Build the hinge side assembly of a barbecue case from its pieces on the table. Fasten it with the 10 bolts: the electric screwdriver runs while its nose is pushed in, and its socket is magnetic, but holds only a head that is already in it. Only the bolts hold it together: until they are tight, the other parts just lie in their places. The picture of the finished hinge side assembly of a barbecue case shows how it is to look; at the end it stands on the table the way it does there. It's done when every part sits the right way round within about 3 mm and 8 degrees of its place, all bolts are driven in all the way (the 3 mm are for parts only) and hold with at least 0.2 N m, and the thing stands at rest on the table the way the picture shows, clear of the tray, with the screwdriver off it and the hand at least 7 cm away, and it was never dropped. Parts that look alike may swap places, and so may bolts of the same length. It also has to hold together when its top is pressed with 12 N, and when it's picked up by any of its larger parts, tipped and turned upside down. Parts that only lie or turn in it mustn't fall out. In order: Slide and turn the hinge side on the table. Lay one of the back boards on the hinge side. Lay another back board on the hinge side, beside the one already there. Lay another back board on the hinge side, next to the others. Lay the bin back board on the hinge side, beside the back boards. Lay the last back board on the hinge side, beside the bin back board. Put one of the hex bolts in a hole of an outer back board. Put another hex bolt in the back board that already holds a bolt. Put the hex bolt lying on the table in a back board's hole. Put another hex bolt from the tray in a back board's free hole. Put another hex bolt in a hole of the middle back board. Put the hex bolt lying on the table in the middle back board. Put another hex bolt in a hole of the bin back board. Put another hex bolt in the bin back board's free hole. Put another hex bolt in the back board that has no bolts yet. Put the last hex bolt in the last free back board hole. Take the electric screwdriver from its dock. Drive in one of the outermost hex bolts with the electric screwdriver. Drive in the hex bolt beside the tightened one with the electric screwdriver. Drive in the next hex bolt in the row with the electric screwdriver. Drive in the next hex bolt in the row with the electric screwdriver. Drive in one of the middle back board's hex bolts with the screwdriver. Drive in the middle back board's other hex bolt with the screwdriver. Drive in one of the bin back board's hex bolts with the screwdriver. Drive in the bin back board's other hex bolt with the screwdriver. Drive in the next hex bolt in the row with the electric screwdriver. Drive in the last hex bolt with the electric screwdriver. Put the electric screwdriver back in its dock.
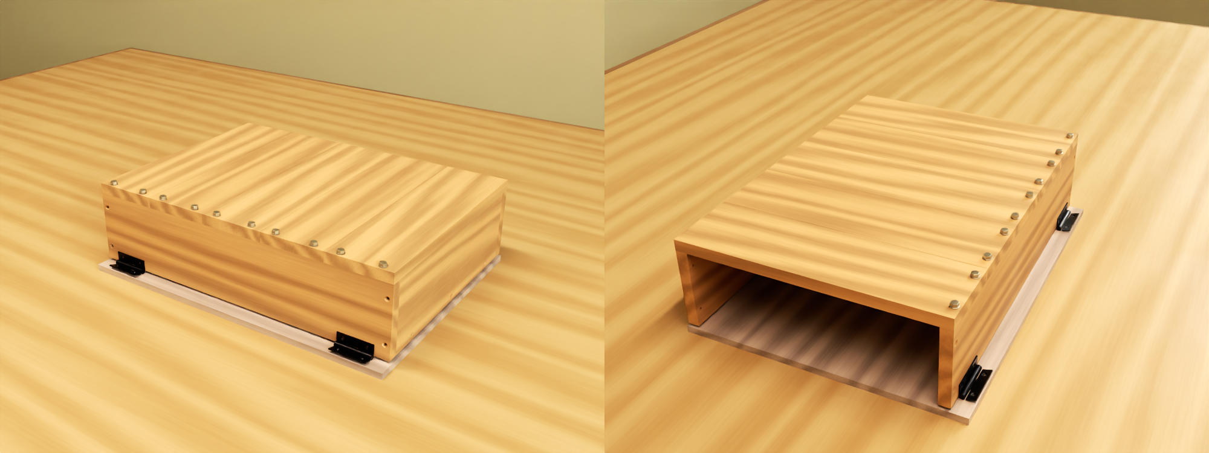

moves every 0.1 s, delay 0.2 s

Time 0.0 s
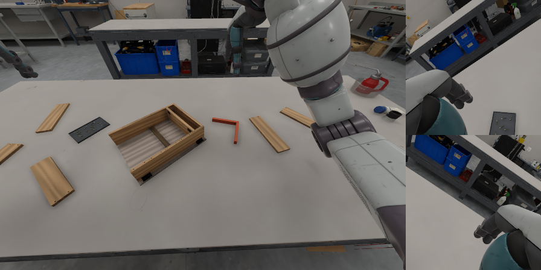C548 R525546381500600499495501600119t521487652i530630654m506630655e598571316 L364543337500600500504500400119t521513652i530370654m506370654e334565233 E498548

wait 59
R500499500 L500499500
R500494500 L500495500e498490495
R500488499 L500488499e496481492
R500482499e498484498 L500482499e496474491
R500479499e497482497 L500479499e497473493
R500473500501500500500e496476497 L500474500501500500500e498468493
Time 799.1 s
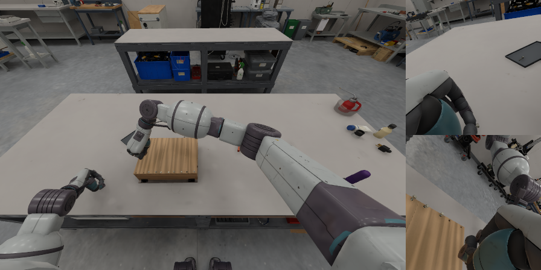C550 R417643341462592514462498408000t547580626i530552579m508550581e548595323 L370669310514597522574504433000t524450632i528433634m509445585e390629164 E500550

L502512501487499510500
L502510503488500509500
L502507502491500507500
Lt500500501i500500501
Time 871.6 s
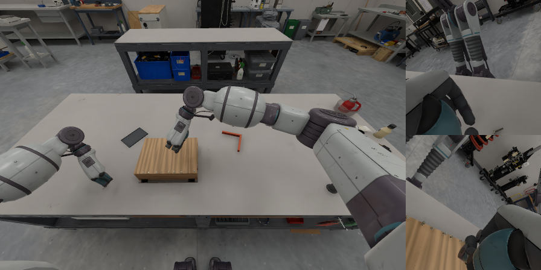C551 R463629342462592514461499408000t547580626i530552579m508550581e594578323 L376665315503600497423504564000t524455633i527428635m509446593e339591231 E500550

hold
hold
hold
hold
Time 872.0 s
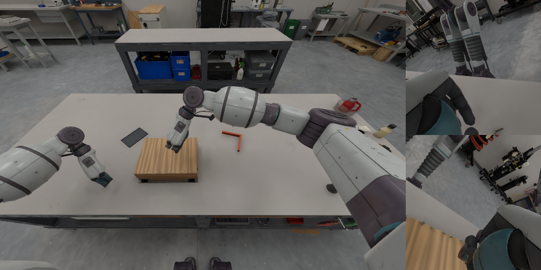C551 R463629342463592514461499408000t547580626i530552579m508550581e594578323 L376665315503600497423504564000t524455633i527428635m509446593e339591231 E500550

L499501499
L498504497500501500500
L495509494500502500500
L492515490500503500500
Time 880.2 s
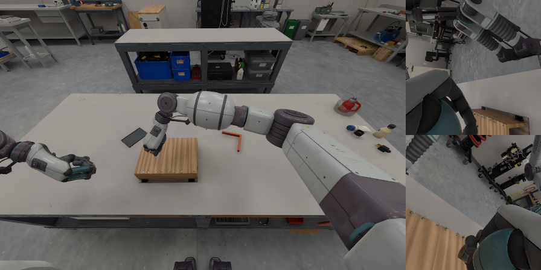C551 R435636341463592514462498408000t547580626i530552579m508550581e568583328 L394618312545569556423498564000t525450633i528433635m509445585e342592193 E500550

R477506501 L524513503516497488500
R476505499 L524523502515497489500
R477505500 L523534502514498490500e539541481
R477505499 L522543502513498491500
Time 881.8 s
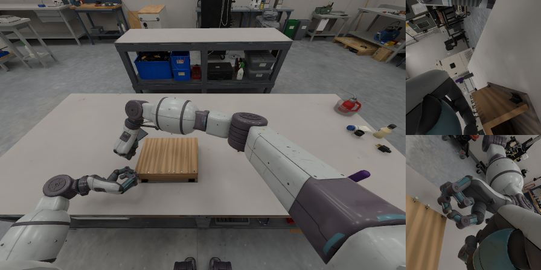C550 R403643341463592514461498408000t547580626i530552579m508550581e535586327 L417650320555524580418497557000t525450633i528433635m509445585e378630183 E500550

hold
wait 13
L501502499
L501503499
L501504500
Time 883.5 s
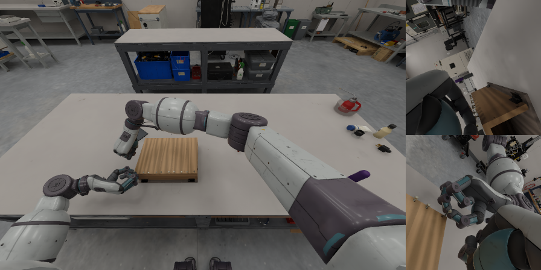C551 R403643341463592514461498408000t547580626i530552579m508550581e535586327 L417650320555524580418496557000t525450633i528433635m509445585e378630183 E500550

L500503500
hold
hold
hold
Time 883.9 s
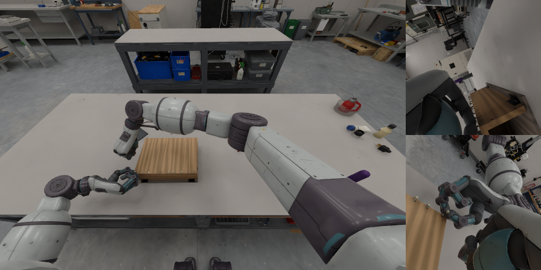C551 R403643341463592514461498408000t547580626i530552579m508550581e535586327 L417651320555524580418496557000t525450633i528433635m509445585e378630183 E500550

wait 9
L500500501
L501500501
hold
hold
hold
hold
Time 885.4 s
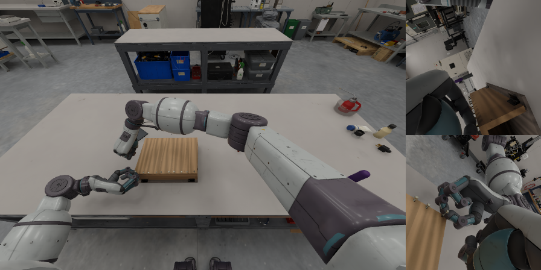C551 R403643341463592514461498408000t547580626i530552579m508550581e535586327 L418651320555524580418497557000t525450633i528433635m509445585e378630183 E500550

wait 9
L499501501
L499502501
hold
hold
hold
hold
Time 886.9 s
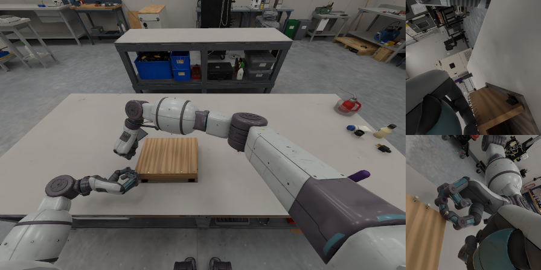C551 R403643341463592514461498408000t547580626i530552579m508550581e535586327 L417652320555524580418497557000t525450633i528433635m509445585e379630183 E500550

hold
hold
hold
hold
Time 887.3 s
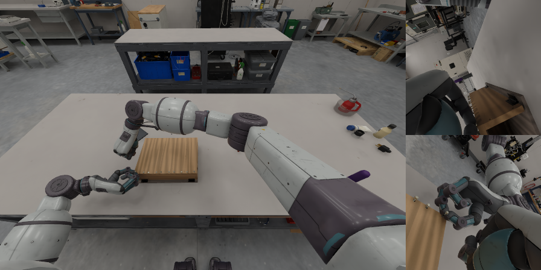C551 R403643341463592514461498408000t547580626i530552579m508550581e535586327 L417652320555524580418496557000t525450633i528433635m509445585e379630183 E500550

hold
hold
hold
hold
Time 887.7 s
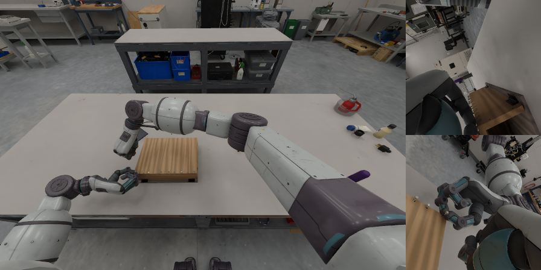C551 R403643341463592514461498408000t547580626i530552579m508550581e535586327 L417652320555524580418496557000t525450633i528433635m509445585e379630183 E500550

L500499500
hold
L500499500
L500499499
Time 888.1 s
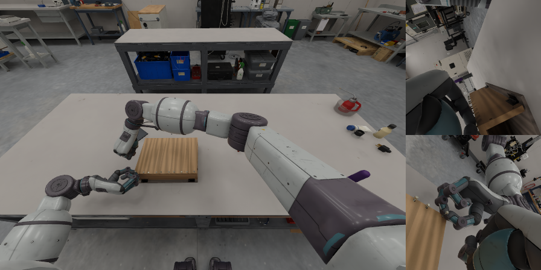C551 R403643341463592514461498408000t547580626i530552579m508550581e535586327 L417651320555524580418497557000t525450633i528433635m509445585e378630183 E500550

hold
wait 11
L500501501
L500502501
hold
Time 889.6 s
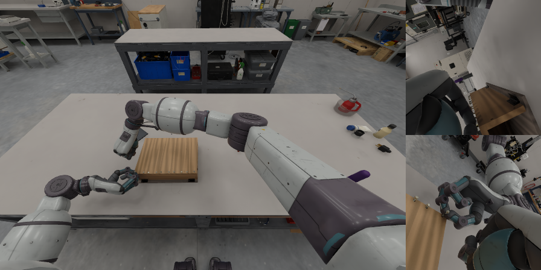C551 R403643341463592514461498408000t547580626i530552579m508550581e535586327 L417651320555524580418497557000t525450633i528433635m509445585e378630183 E500550

L501501500
hold
hold
hold
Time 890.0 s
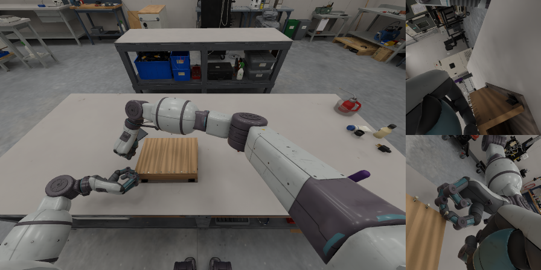C551 R403643341463592514461498408000t547580626i530552579m508550581e535586327 L417652320555524580418497557000t525450633i528433635m509445585e379630183 E500550

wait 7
L500499500
hold
L500499500
hold
hold
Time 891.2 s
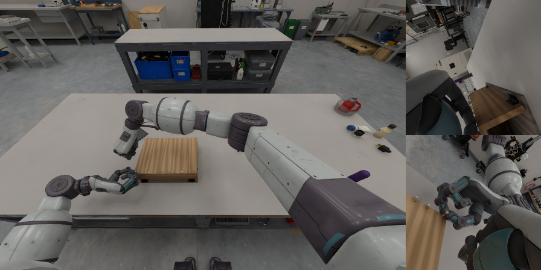C551 R403643341463592514461498408000t547580626i530552579m508550581e535586327 L418651320555524580418496557000t525450633i528433635m509445585e379630183 E500550

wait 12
L500501500
hold
hold
hold
hold
hold
hold
hold
hold
hold
hold
hold
Li500501500
Lt500500499i500500499m500500501
Lt500504500i500497500m500500503
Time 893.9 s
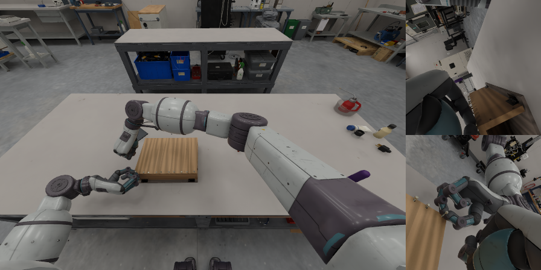C551 R403643341463592514461498408000t547580626i530552579m508550581e535586327 L417652320555524580418496557000t525450633i528433635m509445585e379630183 E500550

Lt499507500i499494500m500499504
Lt500507501i499494501m500499504
Lm500501505
Lm500501504
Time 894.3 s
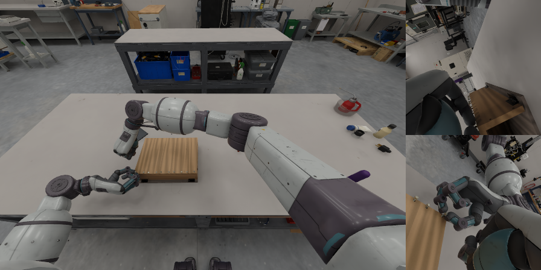C551 R403643341463592514461498408000t547580626i530552579m508550581e535586327 L417652320555524580418497557000t524455633i527428635m509445589e379630183 E500550

hold
hold
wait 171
Re499505498
R499500500e497518491
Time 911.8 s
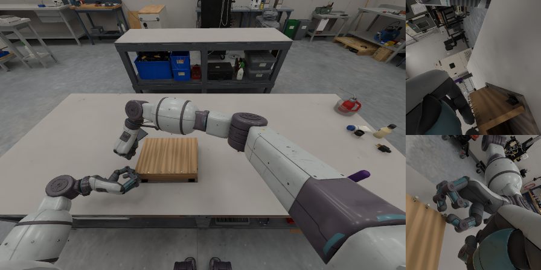C551 R403643341463592514461498408000t547580626i530552579m508550581e535586327 L417652320555524580418497557001t524457633i527427635m509446593e379630183 E500550

Re494530484
Re491535480
Re489534478
Re487533477
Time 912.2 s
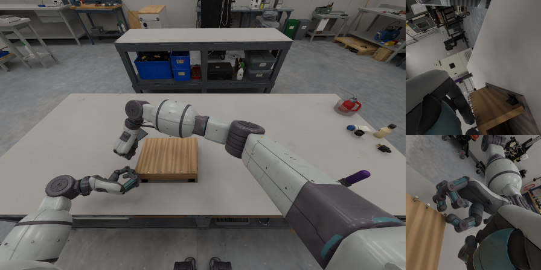C551 R403643341462592514462498408000t547580626i530552579m508550581e533596321 L417652320555524580418497557001t524457633i527427635m509446593e379630183 E500550

R500500500e485531476
Re483529475
Re481527474
Re479525473
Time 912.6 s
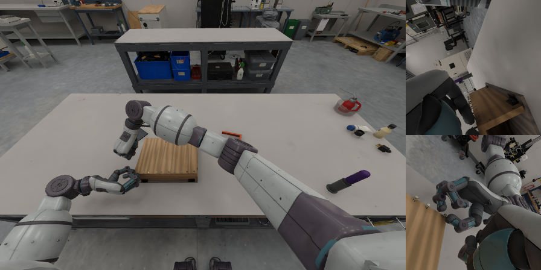C551 R403643341462591513462498408000t547580626i530552579m508550581e528609312 L417652320555524580418496557001t524457633i527427635m509446593e379630183 E500550

Re477523473
Re475520473
Re474518472
Re477513476
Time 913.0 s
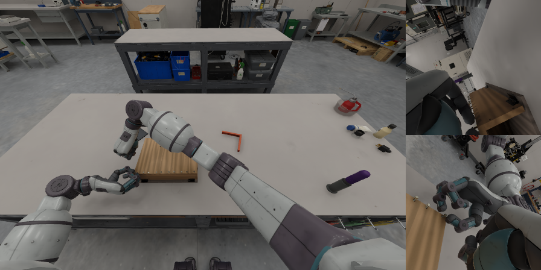C551 R403643341462591513462497408000t547580626i530552579m508550581e519618301 L417652320555524580418497557001t524457633i527427635m509446593e379630183 E500550

hold
hold
R501500501
hold
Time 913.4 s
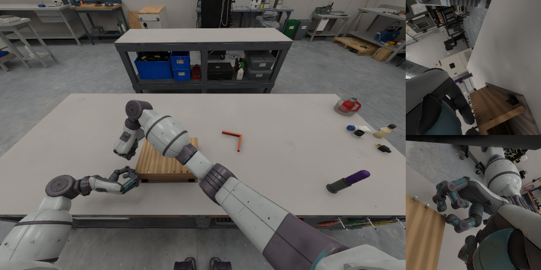C550 R403644341462591514462498408000t547580626i530552579m508550581e513621295 L418652320555524580418496557001t524457633i527427635m509446593e379630184 E500550

hold
hold
hold
hold
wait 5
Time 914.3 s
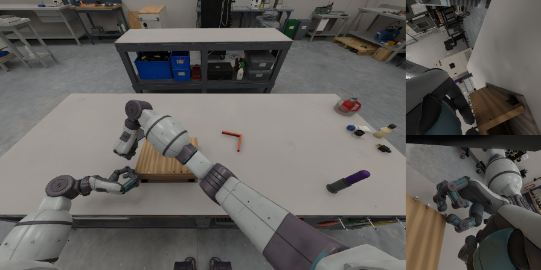C551 R403644341462592514462498408000t547580626i530552579m508550581e513621295 L417652320555524580418496557001t524457633i527427635m509446593e379630183 E500550

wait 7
R501499500
R507495499499500501500e511501504
R516489498498501503500e525502509 L499500500
R528480497497502505500e545502516 L499500499
R538474496496503508500e560499520 L500499499
R546472495494503509500e569500517
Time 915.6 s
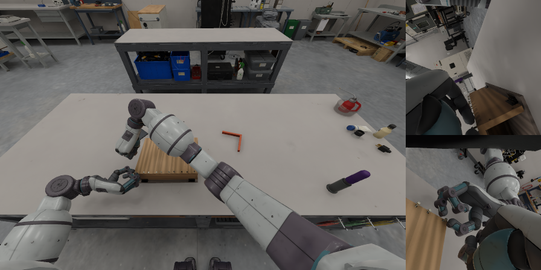C551 R409639340460591513460496408000t547580626i530552579m508550581e523622298 L417652320555524580418497557001t524457633i527427635m509446593e379630183 E500550

R550473493493503510500 L500499499
R552475491493504511500 L499500498
R552477490494504511500e543524475 L498499498
R553478490495504511500
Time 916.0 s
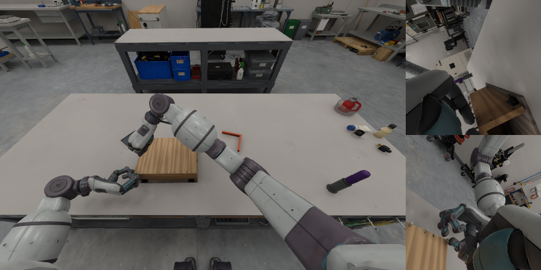C551 R427628337449585509456484411000t547580626i530552579m508550581e547625299 L417651319555524580418497557001t524457633i527427635m509446593e378630182 E500550

R554480490496505510500 L499499499
R555481491496506510500
R555482490496506510500e540517467 L499499499
R554484490497506510500
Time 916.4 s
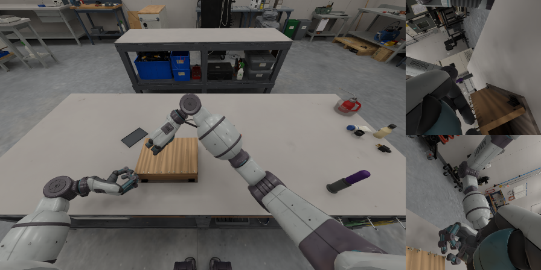C551 R449619334438578510453473416000t547580626i530552579m508550581e565633289 L417651319555524580418497557001t524457633i527427635m509446593e378630182 E500550

R554485489498506510500 L499499498
R555486489498507510500
R556487490498507510500
R557489490499508509500 L500500499
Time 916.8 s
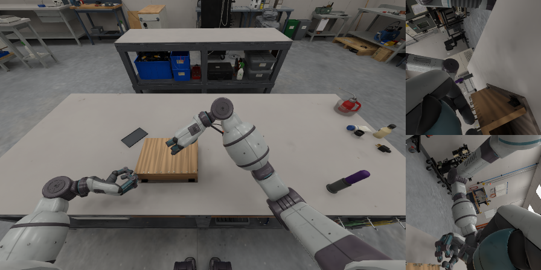C551 R471612330429569514450463422000t547580626i530552579m508550581e581639274 L416651319555524580418497557001t524457633i527427635m509446593e378630182 E500550

R556490489500508509500e534508454 L499500499
R556490488501509509500 L499499499
R556491488501509509500 L499499499
R556493489501509508500 L499499499
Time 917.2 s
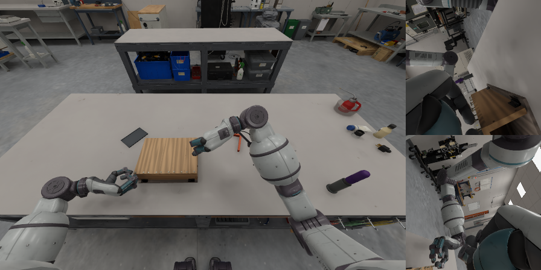C551 R493607326423559523446457428000t547580626i530552579m508550581e596642256 L416650318555524580418497557001t524457633i527427635m509446593e378629182 E500550

R556495489502509507500 L499500498
R556496489503510507500e519501447
R556496488503511506500 L499499499
R555498488503511506500 L499498499
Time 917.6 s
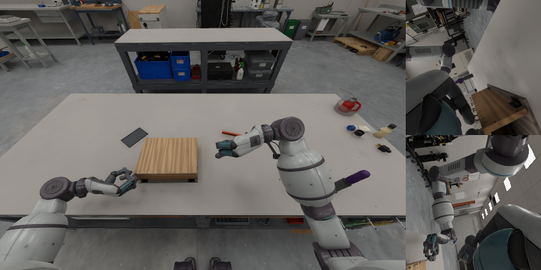C551 R516603322421550535441453434000t547580626i530552579m508550581e607642235 L415650318555524580418496557001t524457633i527427635m509446593e378629181 E500550

R555498489504511505500 L500497499
R555501489504511505500 L500498499
R556501489504511504500 L500497500
R555504488505511503500 L499497499
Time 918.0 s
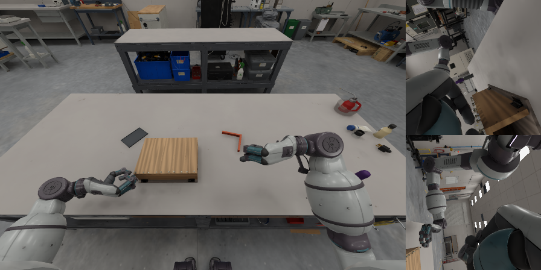C551 R539602318424542549435451442000t547580626i530552579m508550581e611641214 L415649317555524580418497557001t524457633i527427635m509446593e378629180 E500550

R555505489506511502500 L499496499
R555507489506512502500 L499496499
R555507489505512502500 L500496500
R555509489505512501500 L500496500
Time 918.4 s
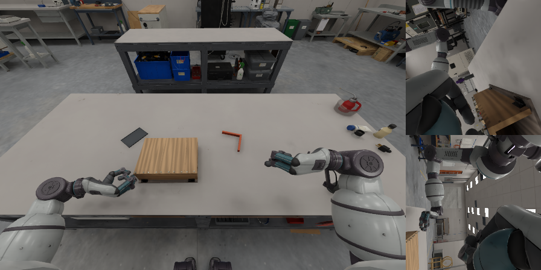C550 R561603314431535564428453449000t547580626i530552579m508550581e609640197 L415648317555524580418496557001t524457633i527427635m509446593e378628180 E500550

R554510489506512500500 L499496500
R554512490507512499500 L499496499
R554512490507512498500 L500497499
R554514489506512498500e491498483 L500497499
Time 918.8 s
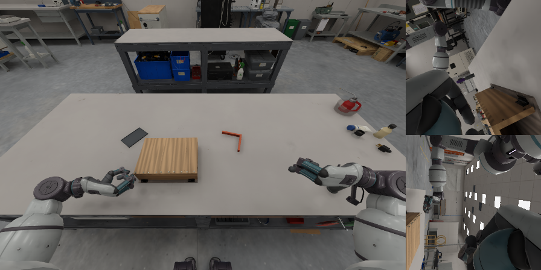C551 R584607311443528577421456457000t547580626i530552579m508550581e603640186 L415646317555524580418496557001t524457633i527427635m509446593e377628180 E500550

R553515489506512497500 L500496499
R553516489507512496500 L499496499
R553517489507512496500 L499496499
R553519489507511496500e494500494 L500496500
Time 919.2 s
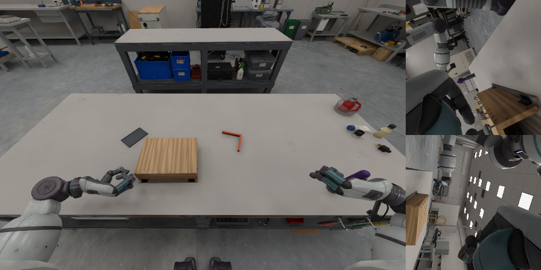C550 R606612307457522587414463466000t547580626i530552579m508550581e600640181 L415645316554524580418496557001t524457633i527427635m509446593e377628180 E500550

R552521490507511495500 L500496500
R552522490507511494500 L500497499
R551523490506511493500 L499497499e497497498
R550523490506511493500 L499496499
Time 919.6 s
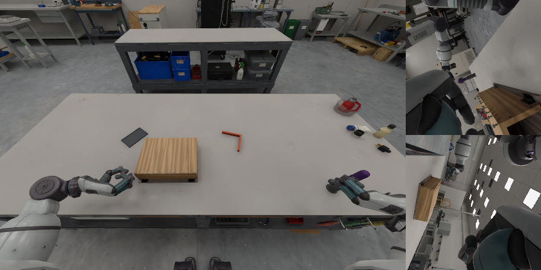C551 R628620303471515595407471476000t547580626i530552579m508550581e598641180 L414643316555524580418496557001t524457633i527427635m509446593e377627179 E500550

R550524490506511493500 L499496499
R549527490506511493500e503501504 L500497499
R548528491506510492500 L500496500
R545529492506509492500 L500496500
